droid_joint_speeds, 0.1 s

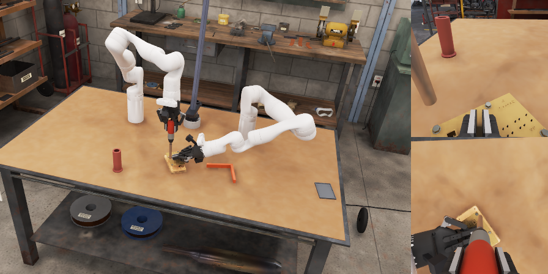R joints 12 48 -63 67 41 87 111, 480 20 253, -1 1 -100, -3 -100 -1, 34. L joints -40 87 -62 123 5 0 98, 428 39 59, 8 -90 -42, -100 -9 -1, 6. Camera 1915 461 1125, -84 -16 -52, -23 97 8

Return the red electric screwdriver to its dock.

[-0.34, -0.20, 0.01, 0.08, -0.16, 0.04, -0.13, 1.00, -0.06, -0.20, -0.06, 0.06, -0.06, 0.08, -0.08, 0.91]
